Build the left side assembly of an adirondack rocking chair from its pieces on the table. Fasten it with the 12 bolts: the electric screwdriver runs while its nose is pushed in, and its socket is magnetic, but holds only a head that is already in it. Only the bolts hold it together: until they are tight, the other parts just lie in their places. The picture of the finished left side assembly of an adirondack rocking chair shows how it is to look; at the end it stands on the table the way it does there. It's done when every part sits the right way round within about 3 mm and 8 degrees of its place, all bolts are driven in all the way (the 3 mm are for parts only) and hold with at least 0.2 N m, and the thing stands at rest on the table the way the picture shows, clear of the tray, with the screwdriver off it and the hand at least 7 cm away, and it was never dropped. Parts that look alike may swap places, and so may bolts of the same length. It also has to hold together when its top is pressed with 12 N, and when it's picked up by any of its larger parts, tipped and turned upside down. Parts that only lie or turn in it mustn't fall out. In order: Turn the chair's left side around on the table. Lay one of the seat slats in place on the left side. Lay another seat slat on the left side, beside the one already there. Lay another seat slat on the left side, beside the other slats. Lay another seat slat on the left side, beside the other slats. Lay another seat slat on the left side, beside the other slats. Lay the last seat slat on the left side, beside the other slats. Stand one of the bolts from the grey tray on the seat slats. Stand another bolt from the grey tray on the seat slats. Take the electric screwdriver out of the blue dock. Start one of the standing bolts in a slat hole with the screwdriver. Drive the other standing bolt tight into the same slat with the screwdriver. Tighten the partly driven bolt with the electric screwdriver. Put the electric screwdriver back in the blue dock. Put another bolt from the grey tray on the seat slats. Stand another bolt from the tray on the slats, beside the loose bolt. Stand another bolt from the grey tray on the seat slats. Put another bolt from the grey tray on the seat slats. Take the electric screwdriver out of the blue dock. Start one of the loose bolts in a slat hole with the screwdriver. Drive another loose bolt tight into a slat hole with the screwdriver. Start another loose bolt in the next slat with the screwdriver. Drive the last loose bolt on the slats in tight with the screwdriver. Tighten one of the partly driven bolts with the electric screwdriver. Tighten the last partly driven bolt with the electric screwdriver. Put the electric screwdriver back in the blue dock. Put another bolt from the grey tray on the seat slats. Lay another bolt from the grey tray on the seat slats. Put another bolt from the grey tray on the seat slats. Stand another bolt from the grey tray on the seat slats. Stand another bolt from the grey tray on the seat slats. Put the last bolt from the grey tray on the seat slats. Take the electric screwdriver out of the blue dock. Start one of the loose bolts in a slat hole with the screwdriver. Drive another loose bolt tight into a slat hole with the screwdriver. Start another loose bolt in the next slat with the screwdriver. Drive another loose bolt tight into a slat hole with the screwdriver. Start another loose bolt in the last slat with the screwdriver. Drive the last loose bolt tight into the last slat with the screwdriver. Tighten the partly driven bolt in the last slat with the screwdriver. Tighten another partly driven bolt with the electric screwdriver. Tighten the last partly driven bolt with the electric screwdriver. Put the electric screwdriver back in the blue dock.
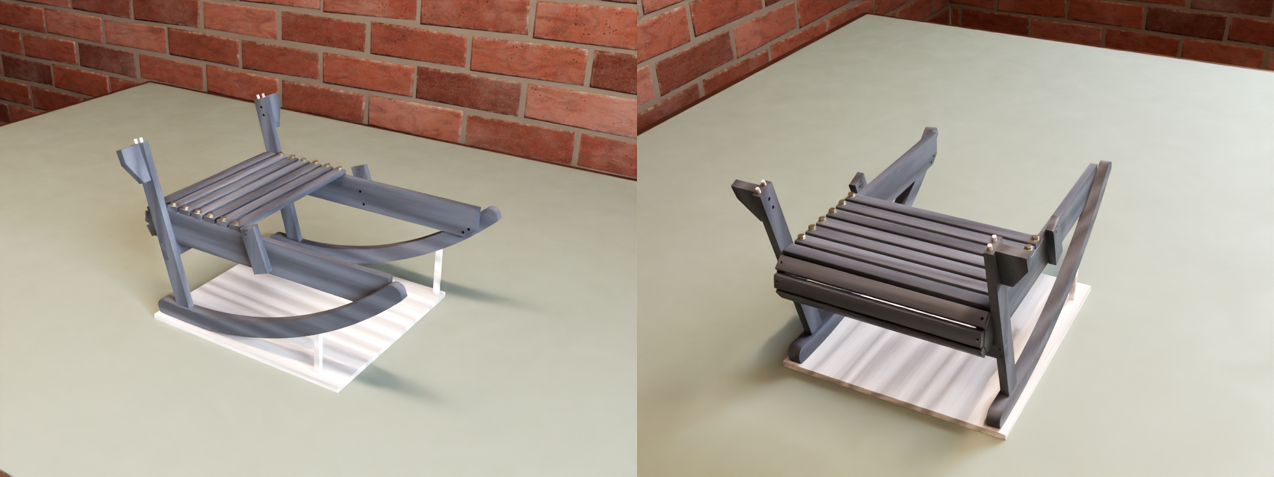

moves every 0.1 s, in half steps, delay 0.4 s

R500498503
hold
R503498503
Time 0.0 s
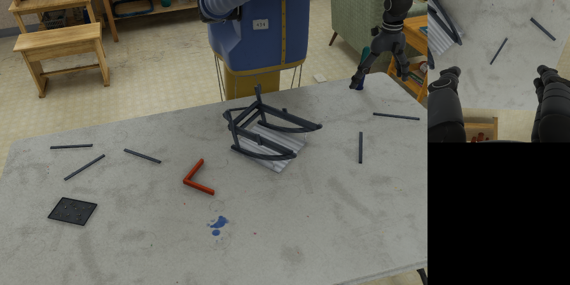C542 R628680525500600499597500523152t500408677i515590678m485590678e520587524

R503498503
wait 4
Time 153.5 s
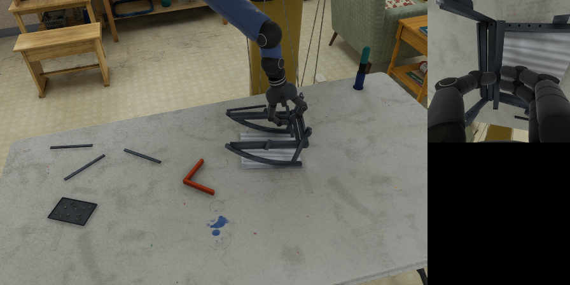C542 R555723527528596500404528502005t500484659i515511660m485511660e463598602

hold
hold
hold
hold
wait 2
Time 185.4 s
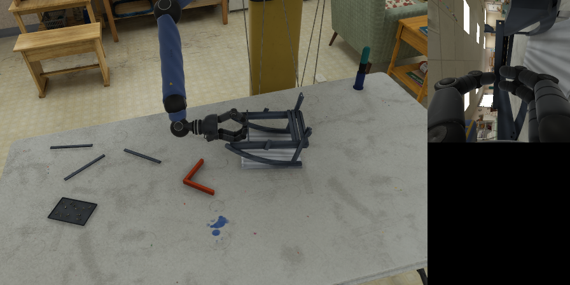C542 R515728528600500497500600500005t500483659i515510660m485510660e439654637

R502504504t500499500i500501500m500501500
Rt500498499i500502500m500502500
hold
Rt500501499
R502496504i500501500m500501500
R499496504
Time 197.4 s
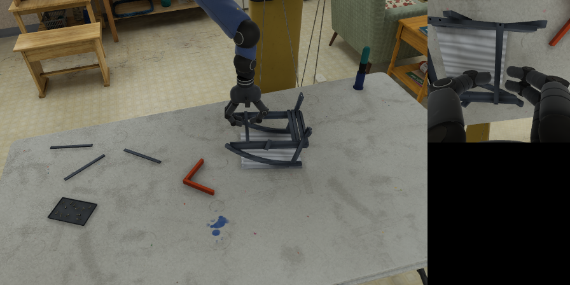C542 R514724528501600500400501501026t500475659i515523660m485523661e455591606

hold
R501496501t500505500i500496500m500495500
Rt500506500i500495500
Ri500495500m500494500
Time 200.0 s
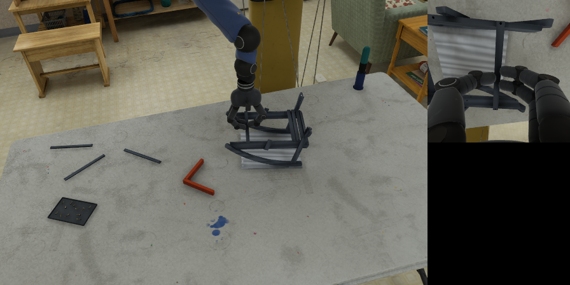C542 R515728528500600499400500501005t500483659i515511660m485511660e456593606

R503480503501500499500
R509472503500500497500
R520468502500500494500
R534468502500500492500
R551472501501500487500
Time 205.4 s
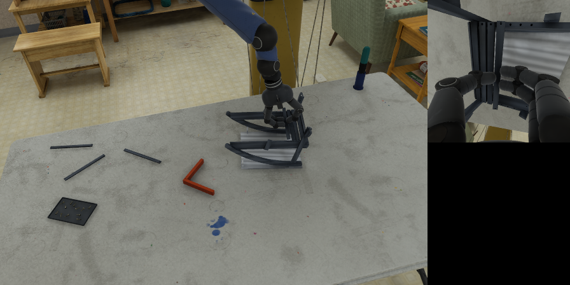C542 R552725527528596499404528502005t500483659i515511660m485511660e462599603

R500498503
hold
hold
hold
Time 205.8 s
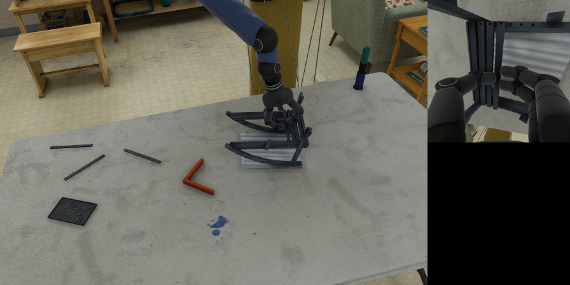C542 R552727527528596499404528502005t500483659i515511660m485511660e462600602

hold
R503496503
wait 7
Rt500504498m500496498
Rt500501500i500499500m500499500
Rt500499500i500501500m500501500
Rt500497500i500503500m500503500
Rt500496500i500504500m500504500
Rt500499500i500504500m500505500
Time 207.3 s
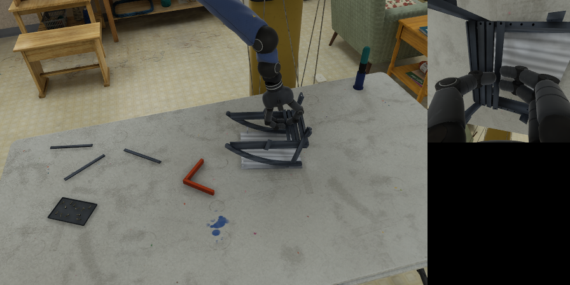C542 R552727527528596499404528502005t500483659i515511660m485511660e462600602

Rt500501499m500503500
hold
hold
Rt500501500
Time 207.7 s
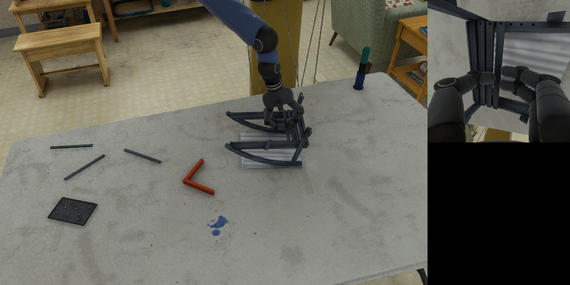C542 R552727527528596499404528502010t500481660i515514660m485513661e462600602

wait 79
R500494503
hold
R500490503
R499484504
R497478503
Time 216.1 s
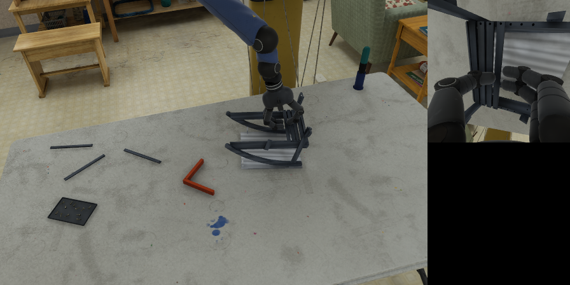C542 R552727527528596499404528502011t500482659i515516660m485516661e462600602

R496472502
R496466502
R494466503
R497472503
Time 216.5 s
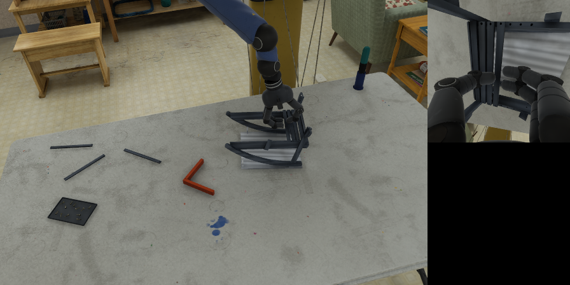C542 R552725527527596499404528502011t500482659i515516660m485516661e461599603

R500478503
R501484501
hold
hold
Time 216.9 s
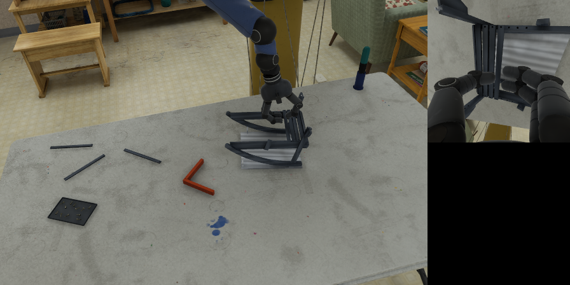C542 R550719527528596499404528502011t500482659i515516660m485516661e459596604

hold
hold
hold
hold
B501496500
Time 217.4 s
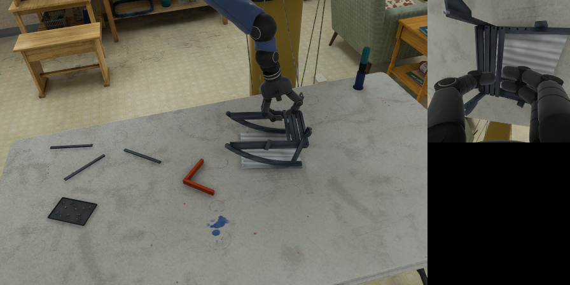C542 R550717527528596499404528502011t500482659i515516660m485516661e459595604

B502489500
B503483500
B504477499
B505470499
B506465499
B507460499
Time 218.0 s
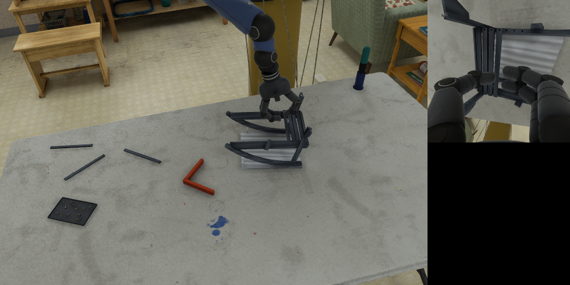C542 R548717526527596499404527502011t500482659i515516660m485516661e457595603

B507458498
B508455498
B508454498
B508455499
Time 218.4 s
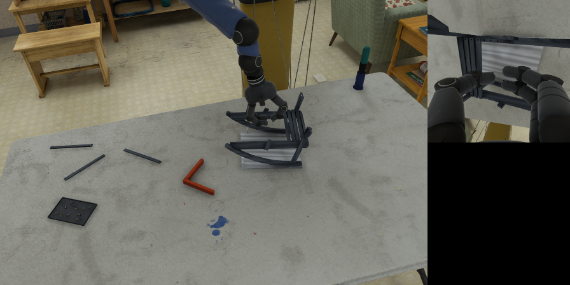C542 R534717520528596499404528503011t500482659i515516660m485516661e445595598

B508456499
B507458498
B506462498
B506467499
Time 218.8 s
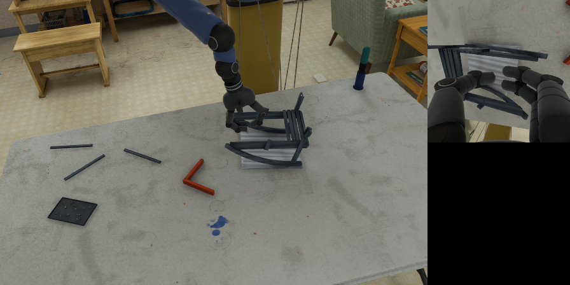C542 R514717512528596499404528503011t500482659i515516660m485516661e426595591

B505472499
B504478499
B503484500
B501492500
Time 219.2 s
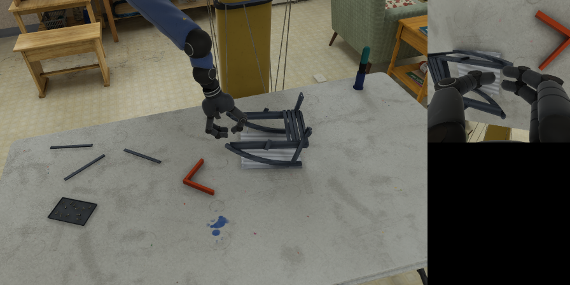C542 R497717506528596499404528504011t500482659i515516660m485516661e409595585

hold
hold
hold
hold
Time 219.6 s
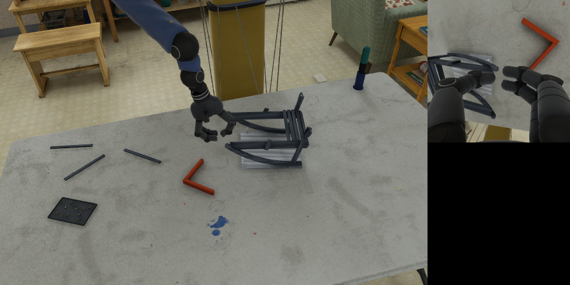C542 R489717502528596499404528504011t500482659i515516660m485516661e399595581

hold
hold
hold
hold
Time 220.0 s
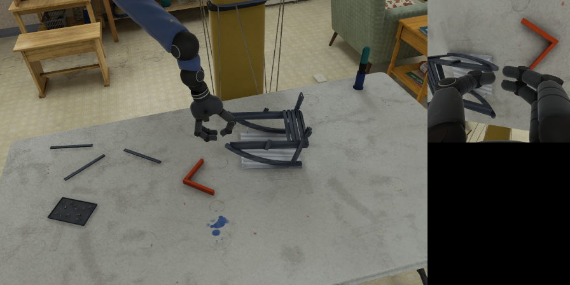C542 R489717502527596498404527504011t500482659i515516660m485516661e399595581

hold
hold
hold
hold
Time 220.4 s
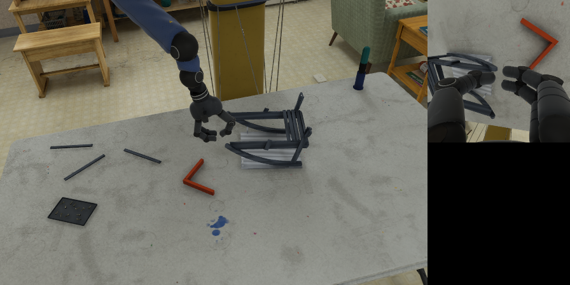C542 R489717502528596499404528504011t500482659i515516660m485516661e399595581

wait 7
R499498504500502500500t500493499i500508500m500507499
R495500506500506500500
R487502507501510501500t500494500i500506500m500506500
R479504508500516503500
R471508511500522503500
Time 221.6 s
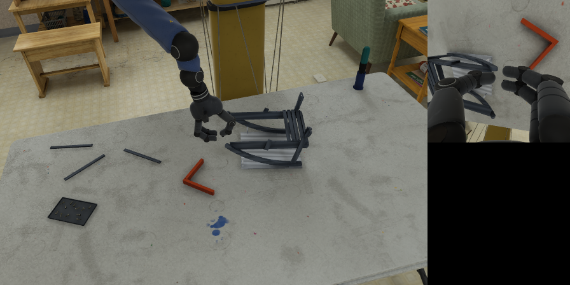C542 R489717502528596498404528504011t500482659i515516660m485516661e399595581

R462512514502528504500
R455516515503534506500
R452516515503536506500
R452516515502536504500
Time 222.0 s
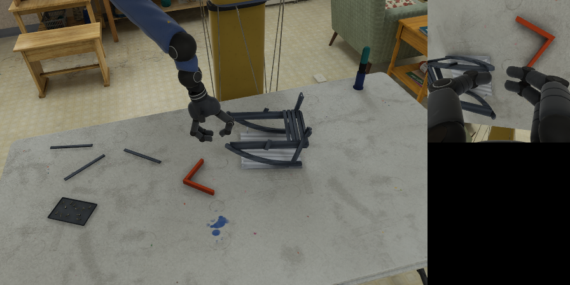C542 R486718503526596497404527511025t500475658i515523660m485523660e396596582

R450516516502536504500
R448516517502536504500
R448516517503536506500
R450514516503536506500
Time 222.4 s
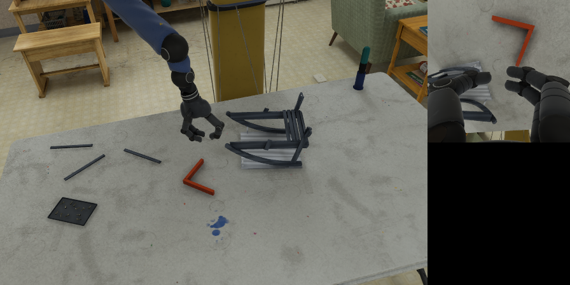C542 R476722506522597493409523534026t500475659i515523660m485523660e389598587

R451514514503536506500
R451514514502536504500e483506515
R454514514502536504500
R452514515503536506500
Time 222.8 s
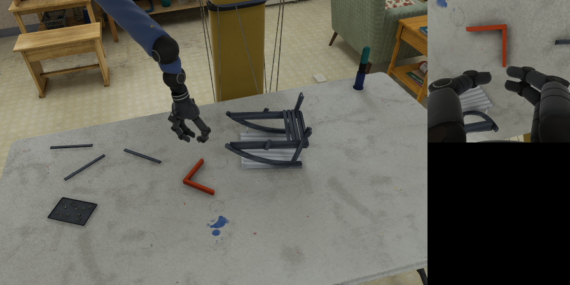C542 R465726509517598489421520558026t500475659i515523660m485523660e383601592

R452518518504536504500
R455516515504536501500
R452516513504536501500
R449516513504536501500
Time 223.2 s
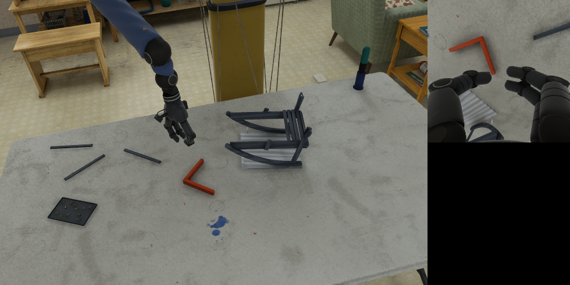C542 R455729511511599487437517576026t500475659i515523660m485523660e378602596

R451514514504536501500
R452512513506536503500
R451516514506536503500
R450520516504536501500
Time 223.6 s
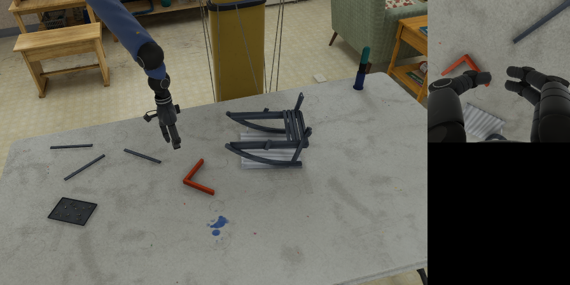C542 R443735515506599488464513592026t500475659i515523660m485523660e374604600

R448518514504536501500
R449516513506536500500
R451514514506536500500e490506507
R451514514504534501500
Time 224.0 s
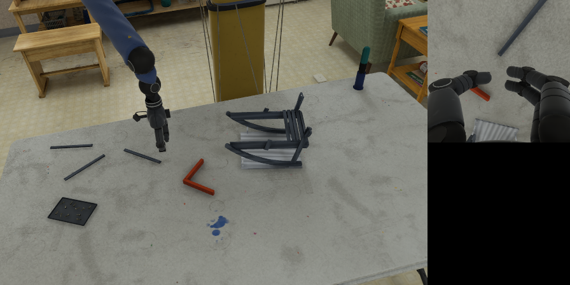C542 R433738517503600491487509599026t500475659i515523660m485523660e371607603

R454512514504534501500
R459510511504530501500
R465510511504524501500
R473506508503518500500
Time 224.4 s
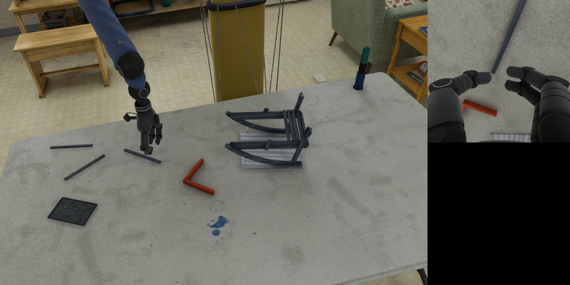C542 R420743520501600495518505598026t500475659i515523660m485523660e368608606

R483502506501514501500
R490500505
R497498503500502500500
hold
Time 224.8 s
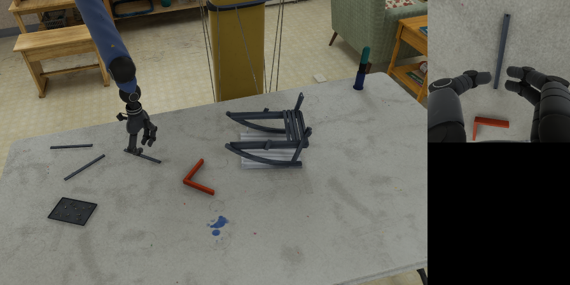C542 R410747523500600498540502592026t500475659i515523660m485523660e366610609

hold
hold
hold
hold
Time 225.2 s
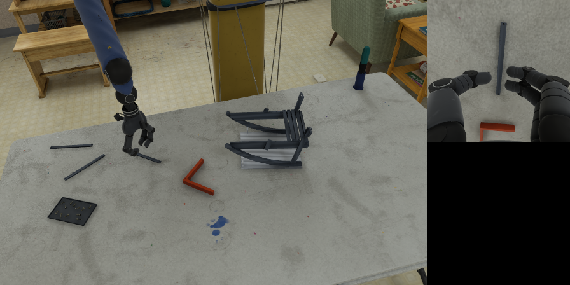C542 R407748523500600499546501589026t500475659i515523660m485523660e365610610

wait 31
R503500503
R502506504
R499514504
R497524509
R497530511
R499532510499500501500
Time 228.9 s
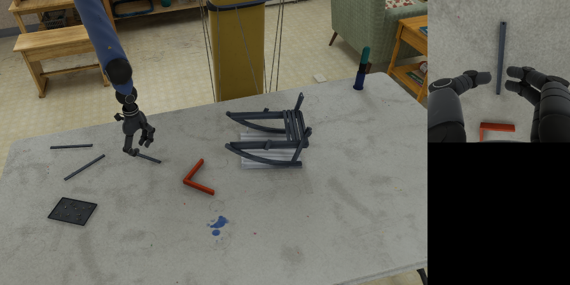C542 R408748523500600499546501589026t500475659i515523660m485523660e365610610

R499526507
R499518507
R502510504
R503504503
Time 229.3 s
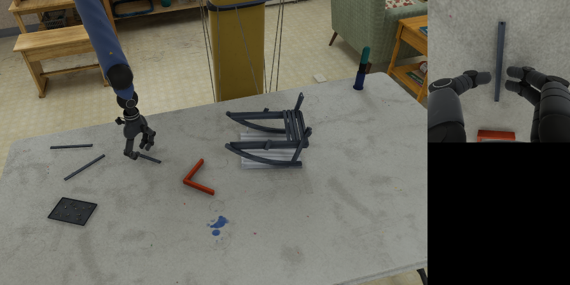C542 R407754524499600499546501589026t500475659i515523660m485523660e366613609

R501500501
hold
Rt500507500i500495500m500495500
hold
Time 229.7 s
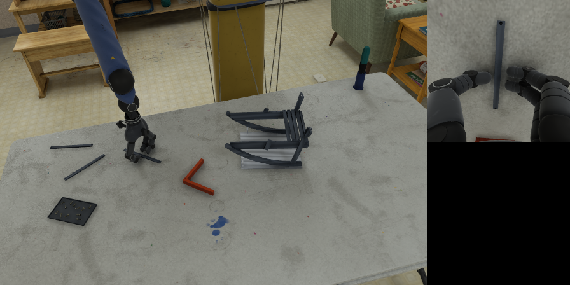C542 R407759525499600499546502589026t500475659i515523660m485523660e366615609

Ri500495500m500495500
Rt500503500i500495500m500495500
Rt500502500i500495500m500495500
Rt500503500i500495500m500495500
Rt500504500i500495500m500495500
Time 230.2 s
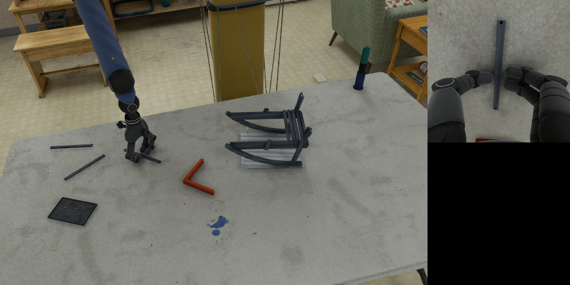C542 R407759525499600499546502589018t500480659i515520660m485520660e367615609

Rt500504500i500495500m500495500
Rt500499500i500499500m500499500
Rt500501498i500499499m500498498
Rt500502497i500498498m500498498
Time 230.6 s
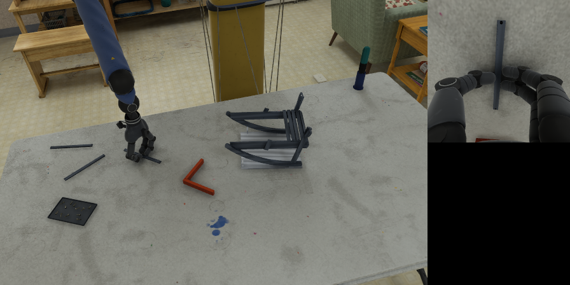C542 R407759525499600499546502589009t500483659i515514660m485514660e367615609

hold
Rt500504498i500497499m500497499
hold
Rt500505498
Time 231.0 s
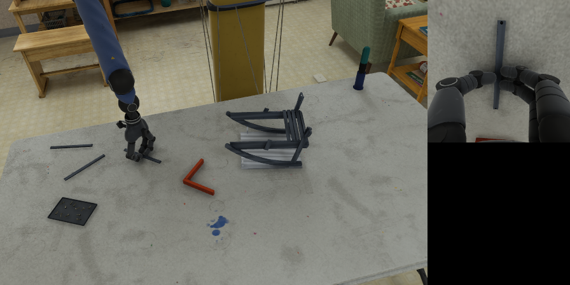C542 R407759525499600499546502589006t500484659i515512660m485512660e367615609

Ri500496498m500496498
hold
hold
hold
hold
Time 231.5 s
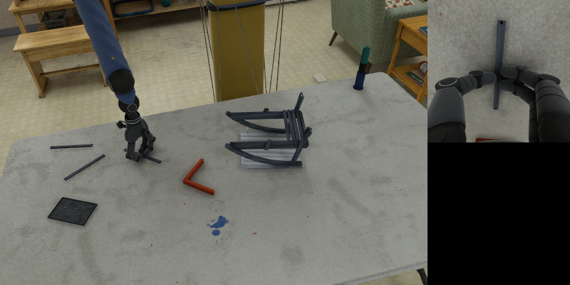C542 R407759525499600499546502589006t500484659i515512660m485512660e367615609

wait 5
R502494504
R504486504500498500500
R507476504497494500500t500505497
R513462504497488500500e496482502
R517450502497482500500
